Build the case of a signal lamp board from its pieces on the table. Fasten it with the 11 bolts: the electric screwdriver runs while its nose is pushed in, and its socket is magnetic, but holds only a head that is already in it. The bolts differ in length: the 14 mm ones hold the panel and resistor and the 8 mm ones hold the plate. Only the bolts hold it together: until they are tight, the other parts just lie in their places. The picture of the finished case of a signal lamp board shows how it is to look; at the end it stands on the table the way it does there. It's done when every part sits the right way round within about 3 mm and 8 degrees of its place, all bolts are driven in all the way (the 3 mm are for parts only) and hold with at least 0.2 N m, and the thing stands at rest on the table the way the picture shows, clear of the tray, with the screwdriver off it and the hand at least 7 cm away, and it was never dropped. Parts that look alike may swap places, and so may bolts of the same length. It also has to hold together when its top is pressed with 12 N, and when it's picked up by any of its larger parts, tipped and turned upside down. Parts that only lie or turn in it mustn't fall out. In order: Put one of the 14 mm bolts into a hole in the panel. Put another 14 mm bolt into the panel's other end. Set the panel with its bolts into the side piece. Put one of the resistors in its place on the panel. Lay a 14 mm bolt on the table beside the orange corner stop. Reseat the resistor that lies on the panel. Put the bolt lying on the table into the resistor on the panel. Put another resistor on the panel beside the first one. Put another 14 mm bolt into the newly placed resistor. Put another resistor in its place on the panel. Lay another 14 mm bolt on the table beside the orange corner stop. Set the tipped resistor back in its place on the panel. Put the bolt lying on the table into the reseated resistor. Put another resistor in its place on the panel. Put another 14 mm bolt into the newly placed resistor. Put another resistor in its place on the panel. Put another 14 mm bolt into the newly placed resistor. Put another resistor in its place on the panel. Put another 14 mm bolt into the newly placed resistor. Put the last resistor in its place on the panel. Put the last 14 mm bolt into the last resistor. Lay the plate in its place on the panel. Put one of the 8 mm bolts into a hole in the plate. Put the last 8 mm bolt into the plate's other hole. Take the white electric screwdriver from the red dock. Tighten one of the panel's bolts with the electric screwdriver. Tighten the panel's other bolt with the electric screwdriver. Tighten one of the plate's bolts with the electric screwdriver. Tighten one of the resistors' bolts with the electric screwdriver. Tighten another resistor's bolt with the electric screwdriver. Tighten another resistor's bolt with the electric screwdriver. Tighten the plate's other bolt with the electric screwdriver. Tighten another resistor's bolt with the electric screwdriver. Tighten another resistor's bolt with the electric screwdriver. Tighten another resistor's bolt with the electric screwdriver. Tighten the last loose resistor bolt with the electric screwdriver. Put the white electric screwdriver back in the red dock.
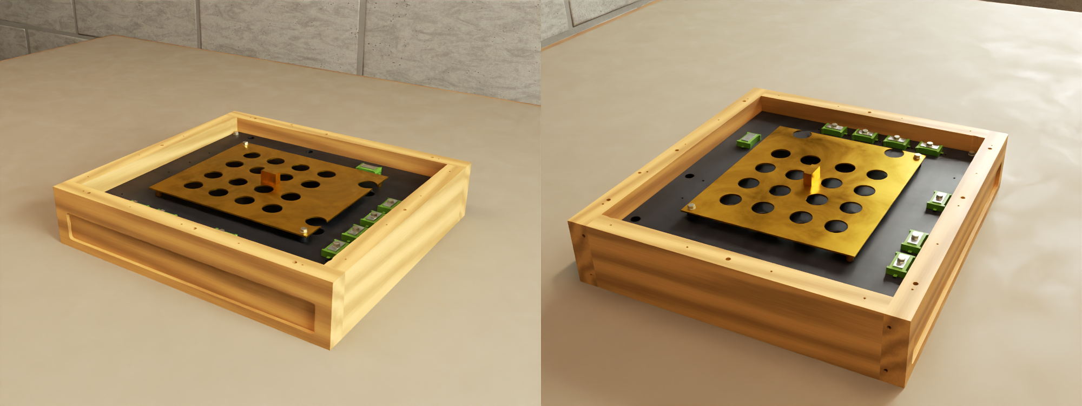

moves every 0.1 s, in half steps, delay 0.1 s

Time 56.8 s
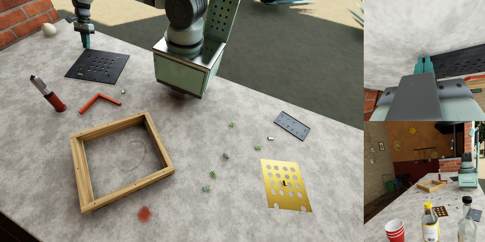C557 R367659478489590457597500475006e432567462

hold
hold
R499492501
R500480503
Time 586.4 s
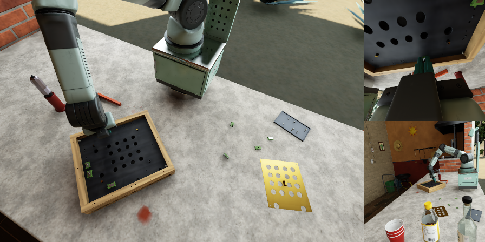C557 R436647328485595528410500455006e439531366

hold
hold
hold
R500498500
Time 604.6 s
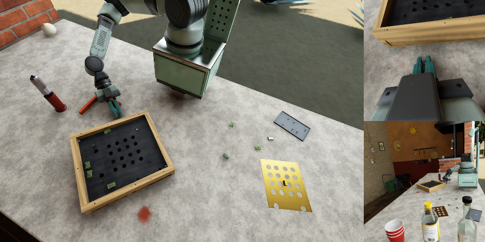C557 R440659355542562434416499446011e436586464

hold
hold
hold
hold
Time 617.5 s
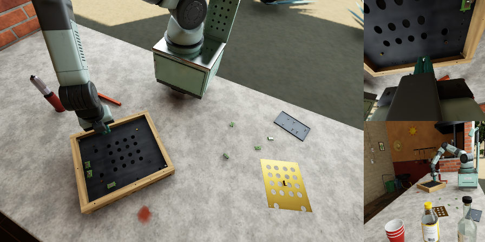C557 R437645327494599511410500456006e436526375

R500508500
R500508500
hold
R499504501
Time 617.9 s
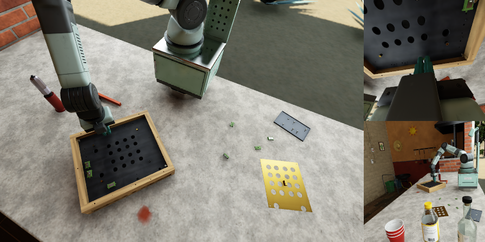C557 R437646327494599511410500456006e436527375

R499504501
R500504503
hold
R499504504
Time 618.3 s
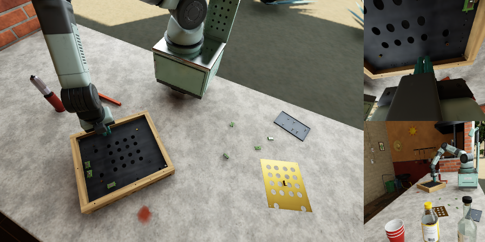C557 R437647327494599511410500456006e436527374

R497506506
R497506506501500501500
R497506506510500504500
R499508504517500508500
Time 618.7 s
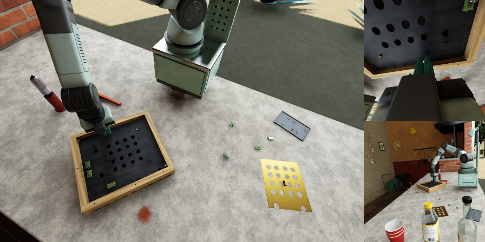C557 R437647327494599510410499456006e436527375

R499508504523500511500e515518459
R499510504524500512500
R499510504520500511500
R499510504514500508500
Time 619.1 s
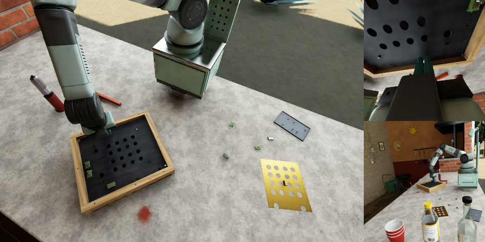C557 R437647327487596525410500455006e440530366

R499512504510500504500
hold
R499500501499500499500
hold
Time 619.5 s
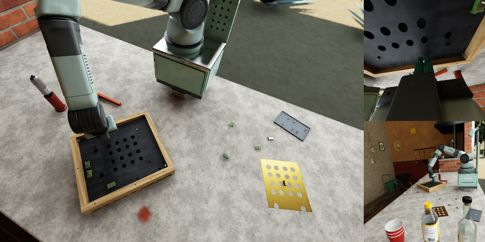C557 R437647327483593532410499455006e442532362

R500502503500500500500
hold
R500500503
hold
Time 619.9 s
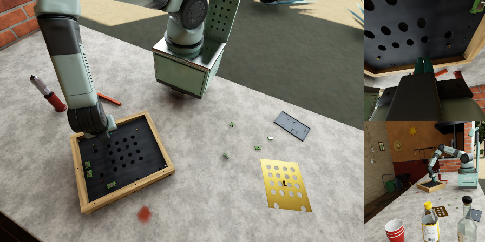C557 R437647327484594531411499455006e442531362

hold
hold
R499498504
R499496504
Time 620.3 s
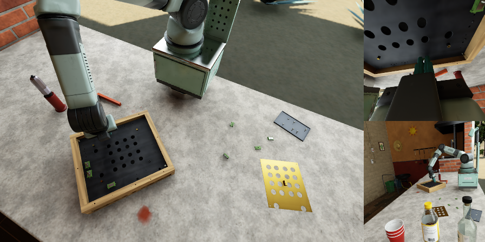C557 R437647327484594531410499455006e442531362

R497494503
R499494501499500499500
R500492500489500495500
R501488499477500489500
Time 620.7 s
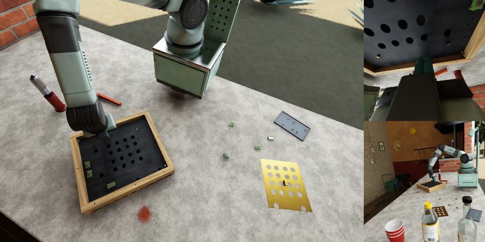C557 R437646327484594531410500455006e441530363

R500486497476500488500
R500488500477500489500
R501492499483500492500
R500496500491500494500
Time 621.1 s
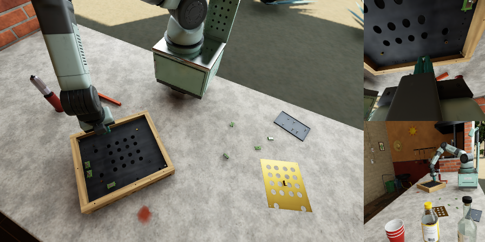C557 R437643327492599515410499455006e438525373

hold
hold
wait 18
R500502500
R500506503
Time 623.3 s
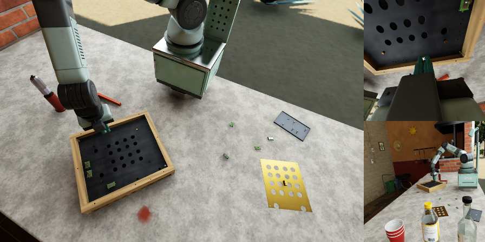C557 R437643327494599511410500455006e437525375

R500510503
R500510503
R500508503
R500508503
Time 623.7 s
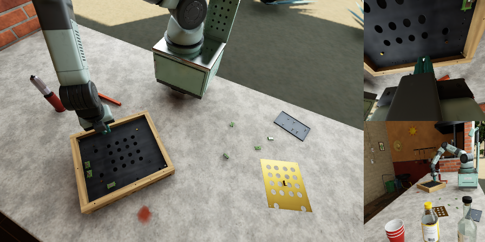C557 R437645328494599511410500455006e437525375

R500508503
R499506501
R500506500
R500506500
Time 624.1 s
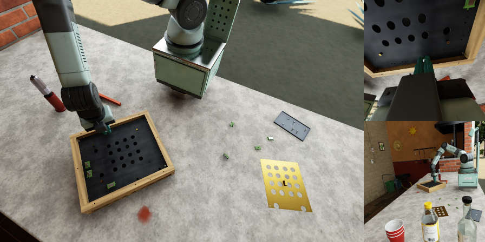C557 R437646328494599511410500455006e436526375

hold
R500508500
hold
R499508501
R499508504
hold
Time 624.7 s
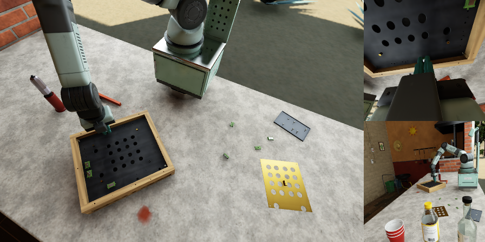C557 R437646328494599511410500455006e436526374

R499510504503500503500
R499510504511500505500
R500500500499500499500
hold
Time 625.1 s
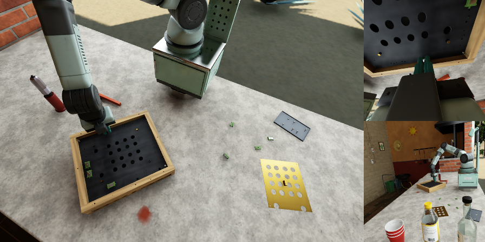C557 R437646328492599515411500455006e437526373

hold
hold
hold
hold
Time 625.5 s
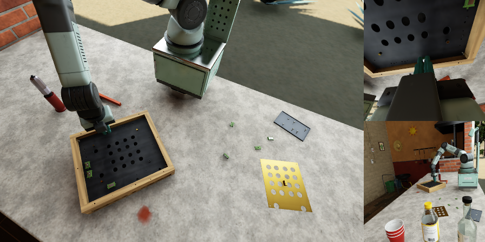C557 R437646328494599511411499455006e437526374

hold
hold
R500498500
R500496500
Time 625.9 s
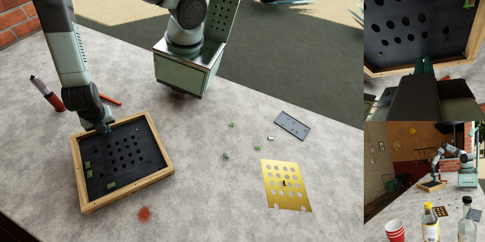C557 R437646328494599511411499455006e437526374

R500492500
R501490499
R500488497
R500484497
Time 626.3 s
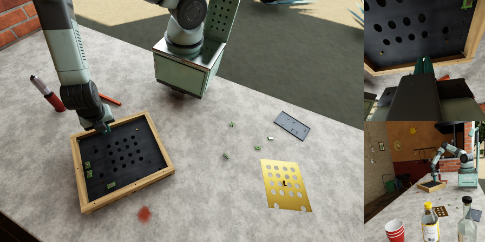C557 R437644328494599511411499455006e437525375

R500486497
R499492499
R499496499
hold
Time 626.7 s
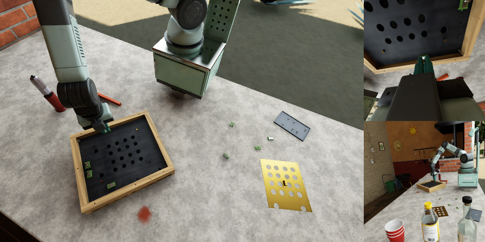C557 R437642328494599511411499455006e438523376

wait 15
R500504500
R500508497
R500510497
R499510499
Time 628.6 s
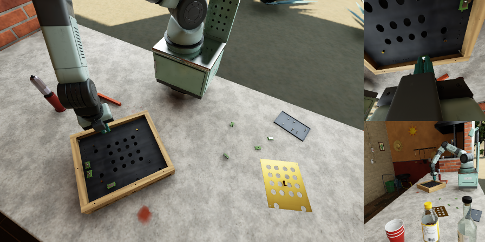C557 R437643327494599511411500455006e438524375

R499508499
R500508497
R501508499
R500508500
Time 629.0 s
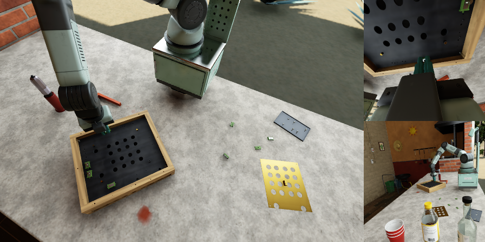C557 R437645327494599511410499455006e437525374

hold
R500504500
hold
R499502501
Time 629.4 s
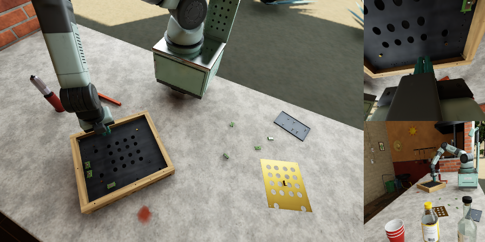C557 R437646327494599511411499455006e437526374

hold
R499502501
R500500503
R499500504
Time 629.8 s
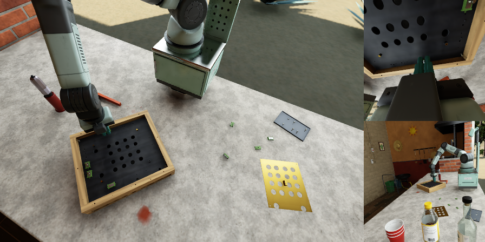C557 R436646327494599511411499455006e437526374

R499500501506500503500
R501502499514500505500
R501504499521500510500
R500504497524500512500
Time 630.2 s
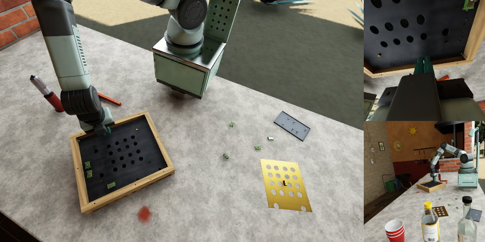C557 R436646327492598516411500455006e438527371

R503504497520500511500
R503504500513502507500
R500504500
R500504500501500501500e496508499
